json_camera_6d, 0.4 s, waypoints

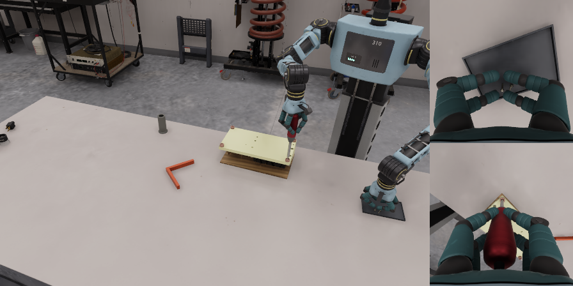R 296 -55 1224, 5 83 56, -91 27 -32, 6, tips 19 -11 130, 19 11 129, -19 7 128, -19 -8 128. L 619 240 1222, 11 70 71, 80 35 -48, 5, tips 19 10 109, 19 -10 109, -19 -11 110, -19 11 109. Base. Camera 929, 0 -81 -59
{"right": {"position": [0.296, -0.055, 1.224], "rotation": [0.414, 0.494, -0.765, -0.909, 0.273, -0.315], "gripper": 0.006, "thumb": [0.019, -0.011, 0.130], "index": [0.019, 0.011, 0.129], "middle": [-0.019, 0.007, 0.128], "ring": [-0.019, -0.008, 0.128]}, "left": {"position": [0.619, 0.240, 1.222], "rotation": [0.585, -0.621, 0.522, 0.803, 0.353, -0.480], "gripper": 0.005, "thumb": [0.019, 0.010, 0.109], "index": [0.019, -0.010, 0.109], "middle": [-0.019, -0.011, 0.110], "ring": [-0.019, 0.011, 0.109]}, "base": [0.000, 0.000, 0.000]}

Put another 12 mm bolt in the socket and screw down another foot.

{"right": {"position": [0.296, -0.054, 1.222], "rotation": [0.414, 0.492, -0.766, -0.909, 0.271, -0.317], "gripper": 0.000, "thumb": [0.018, -0.003, 0.126], "index": [0.020, -0.006, 0.121], "middle": [-0.018, -0.004, 0.123], "ring": [-0.018, 0.005, 0.121]}, "left": {"position": [0.619, 0.239, 1.223], "rotation": [0.585, -0.620, 0.522, 0.803, 0.354, -0.480], "gripper": 0.005, "thumb": [0.019, 0.011, 0.109], "index": [0.019, -0.010, 0.109], "middle": [-0.019, -0.011, 0.109], "ring": [-0.019, 0.011, 0.109]}, "base": [0.000, 0.000, 0.000]}
